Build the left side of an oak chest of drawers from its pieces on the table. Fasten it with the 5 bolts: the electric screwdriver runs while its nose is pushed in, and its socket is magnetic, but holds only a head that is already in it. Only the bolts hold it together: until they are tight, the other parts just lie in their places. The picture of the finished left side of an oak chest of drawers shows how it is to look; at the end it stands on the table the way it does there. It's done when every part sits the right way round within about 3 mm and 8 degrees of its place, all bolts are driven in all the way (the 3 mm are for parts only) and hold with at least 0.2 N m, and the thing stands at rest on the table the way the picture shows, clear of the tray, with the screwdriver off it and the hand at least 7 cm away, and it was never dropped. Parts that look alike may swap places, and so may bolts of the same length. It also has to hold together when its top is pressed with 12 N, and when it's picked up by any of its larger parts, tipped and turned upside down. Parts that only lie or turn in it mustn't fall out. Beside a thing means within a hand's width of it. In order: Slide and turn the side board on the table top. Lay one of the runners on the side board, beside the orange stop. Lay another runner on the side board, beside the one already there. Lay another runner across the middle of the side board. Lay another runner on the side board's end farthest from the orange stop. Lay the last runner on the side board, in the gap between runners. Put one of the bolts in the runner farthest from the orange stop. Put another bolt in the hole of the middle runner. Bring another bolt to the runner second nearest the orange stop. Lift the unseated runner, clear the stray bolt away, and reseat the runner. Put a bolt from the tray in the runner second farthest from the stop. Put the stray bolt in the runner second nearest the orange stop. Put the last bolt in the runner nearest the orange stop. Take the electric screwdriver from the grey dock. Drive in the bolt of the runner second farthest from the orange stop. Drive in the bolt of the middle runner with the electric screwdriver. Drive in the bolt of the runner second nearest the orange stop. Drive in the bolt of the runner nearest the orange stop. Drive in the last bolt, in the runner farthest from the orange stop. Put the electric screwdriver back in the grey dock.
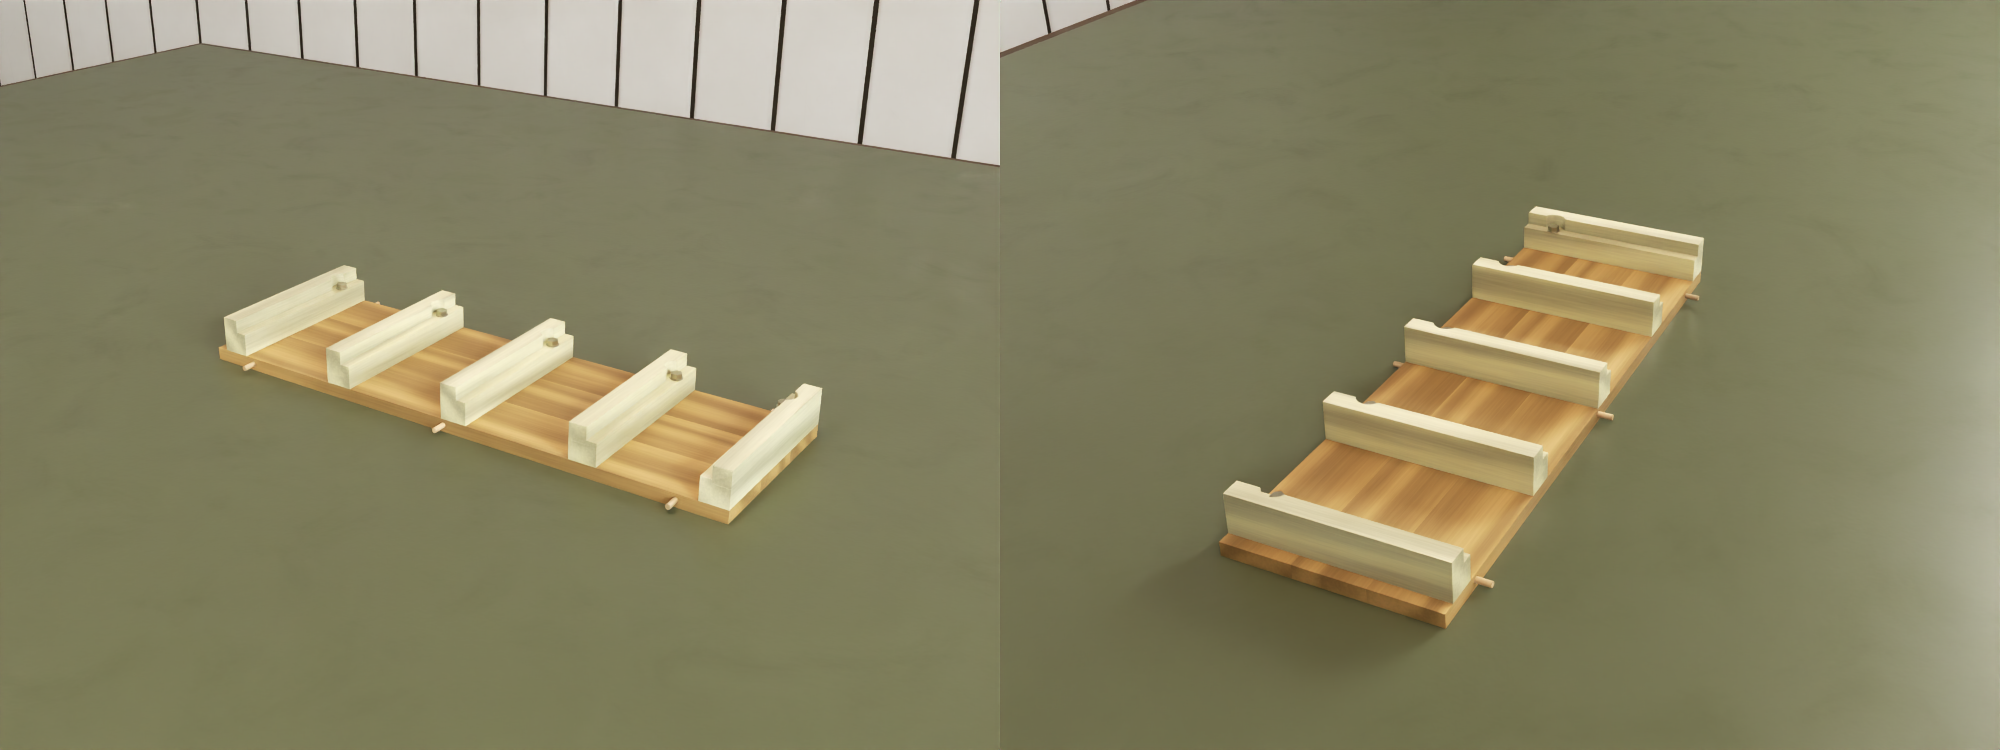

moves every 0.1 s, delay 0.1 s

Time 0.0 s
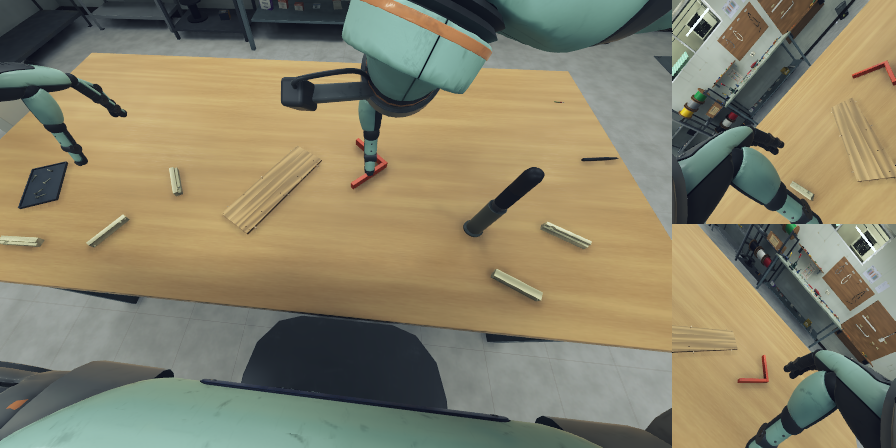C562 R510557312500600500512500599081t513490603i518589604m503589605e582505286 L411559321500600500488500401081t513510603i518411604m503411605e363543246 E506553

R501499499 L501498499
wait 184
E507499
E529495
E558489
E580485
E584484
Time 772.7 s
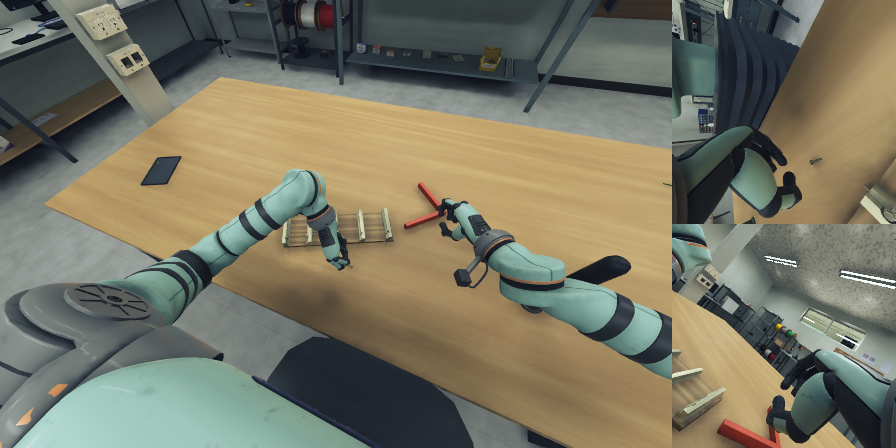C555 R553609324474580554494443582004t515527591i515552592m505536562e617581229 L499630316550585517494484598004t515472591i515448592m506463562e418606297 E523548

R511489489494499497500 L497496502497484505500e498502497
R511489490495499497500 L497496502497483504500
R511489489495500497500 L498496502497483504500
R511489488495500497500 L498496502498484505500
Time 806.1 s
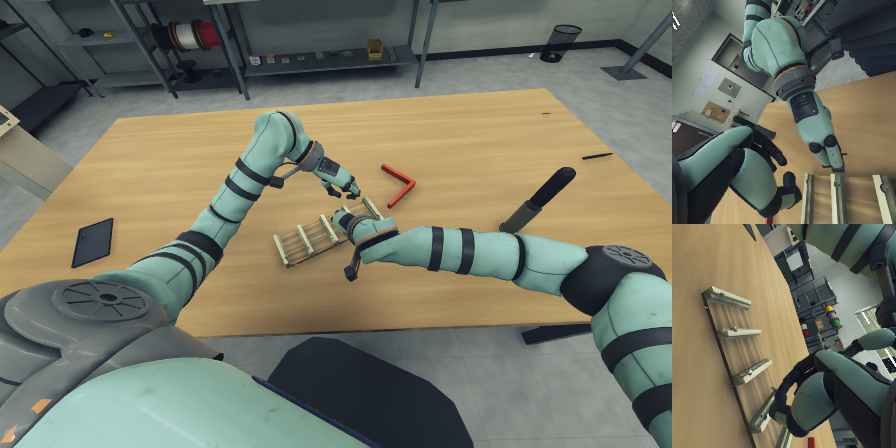C555 R500625331514592536432482571000t516534590i516544591m505538555e578574273 L500606341519597511409514540004t515472591i515448592m506463562e425601305 E523548

R503502504509488489500e499490505 L513513502503514499500
R503502505510488490500 L513513503504514498500
R504502505510489490500 L513514502504514498500
R503502504510489489500 L512513501503514498500
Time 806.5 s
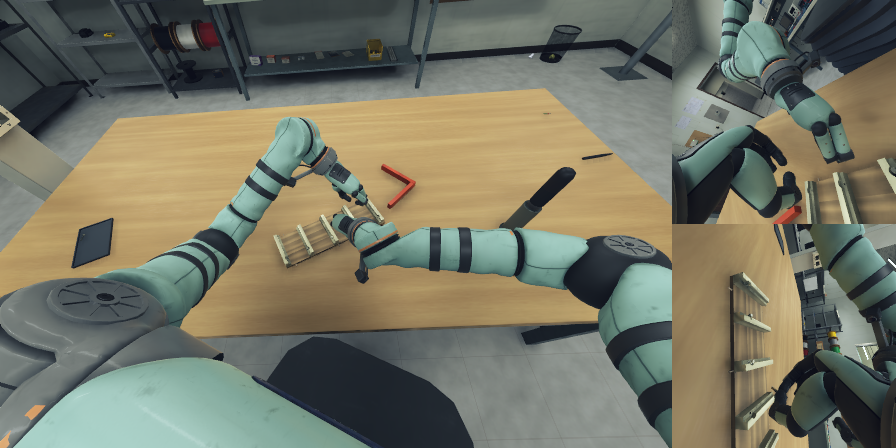C555 R501626334520583552417486555000t516534590i516544591m505538555e578570275 L506613343525596511421514560004t515472591i515448592m506463562e432602307 E523548

R502503503509488489500 L512512501503514499500
R502503504509488490500 L513512501504514499500
R503502505510489490500 L513513501504513498500
R503502504510489489500 L514513502503513498500e523498503
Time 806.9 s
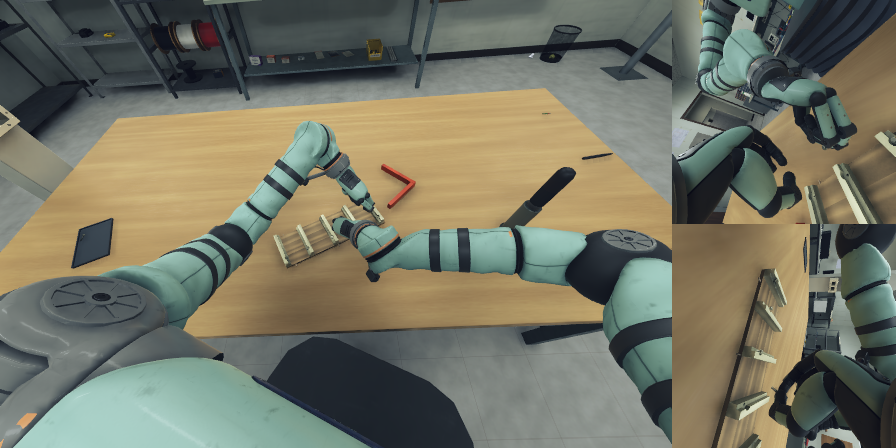C555 R502627337523570567407494537000t516534590i516544591m505538555e578568275 L511620344530595509437513576004t515472591i515448592m506463562e439601309 E523548

R503503503509488489500 L513512503503514498500
R503503504509488489500e498493503 L512512503504514499500
R504502504510488490500 L513513502504514499500
R503502503509489490500 L513512502504514498500
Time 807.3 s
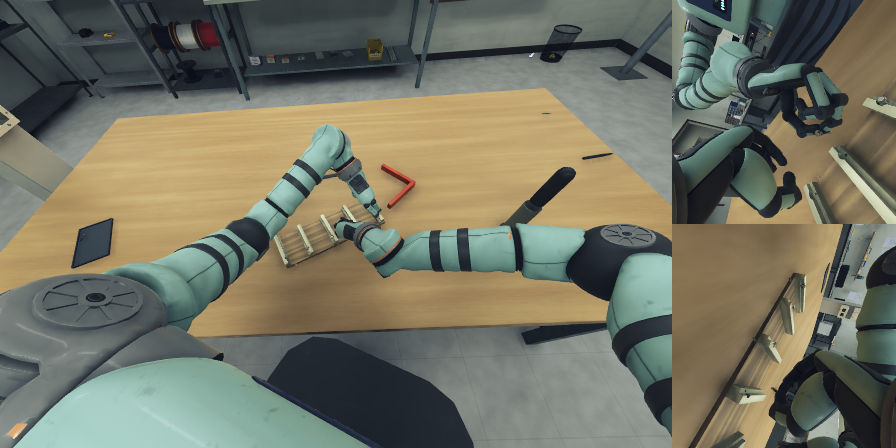C555 R503629339520556581402507520000t516534590i516544591m505538555e577566276 L517626345534594506455511589004t515472591i515448592m506463562e448599310 E523548

R503501504509490490500 L512511502504512498500
R503501504508490492500 L510510501503511499500
R502501503506492493500 L507507501503509499500
R502500502505495495500 L505504500502507499500
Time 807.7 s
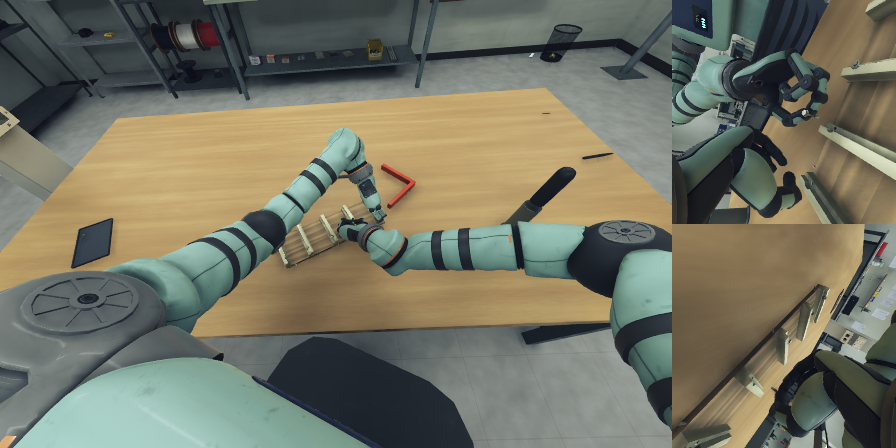C555 R504630342513542590402519505000t516534590i516544591m505538555e577565276 L523632346538593503474508596004t515472591i515448592m506463562e458596312 E523548

R501500500503496497500 L504502500501504500500
R501500499502498498500 L502501499501502500500
R500498499501499499500i500497499
R500498499
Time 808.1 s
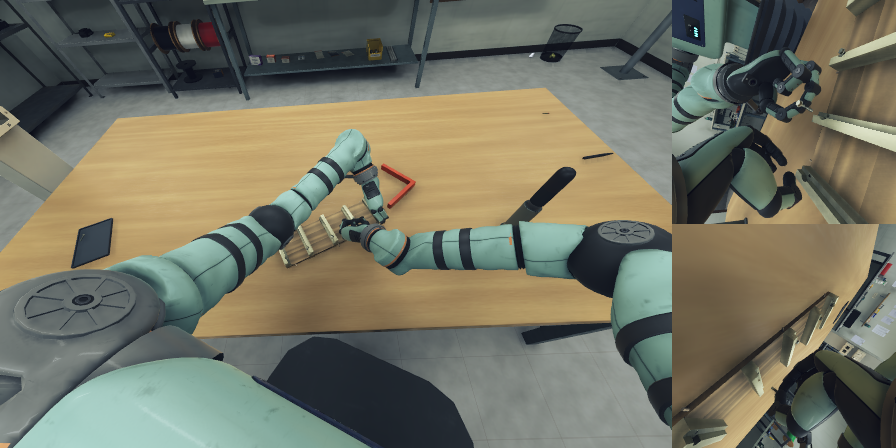C555 R505630343510536593403525500000t516534590i516544591m505538555e577565276 L524634347539592501482506598004t515472591i515448592m506463562e461593313 E523548

hold
Rt500503498
hold
hold
